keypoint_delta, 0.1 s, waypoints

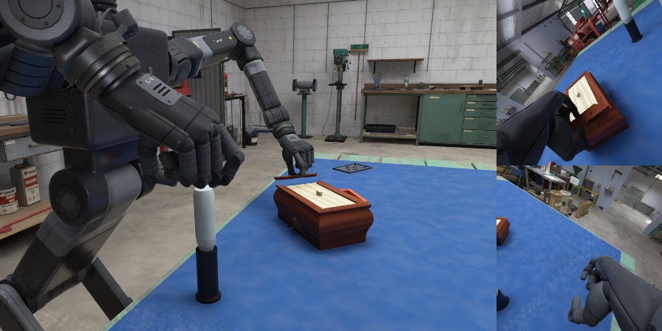R -64 126 406, 5 97 25, 98 0 -19, 20, tips 17 23 107, 17 72 107, 6 44 74, -10 40 66, -22 39 59. L 143 294 1037, 18 96 -23, -33 27 90, 8, tips 18 -31 106, 18 -62 108, 7 -45 63, -10 -43 56, -22 -42 52. Base. Camera 401, 0 24 97, 100 1 0

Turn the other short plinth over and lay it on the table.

R500500500504500500495500501t500500500i500499500m500500499r500501500l500500499 L500506500504499493498503507t500498499i500505498m500501500r500500500l501501501 B500500500
